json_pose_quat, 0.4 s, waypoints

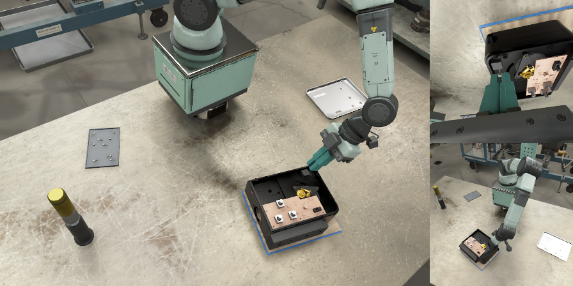R 455 58 113, -14 -43 -89, 95 -30 0, 6. Camera 662 -489 829, -46 40 -80, 57 82 8
{"arm": {"position": [0.455, 0.058, 0.113], "rotation": [0.138, 0.784, 0.575, -0.188], "gripper": 0.006}}

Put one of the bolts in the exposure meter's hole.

{"arm": {"position": [0.453, 0.059, 0.091], "rotation": [0.136, 0.792, 0.564, -0.190], "gripper": 0.000}}
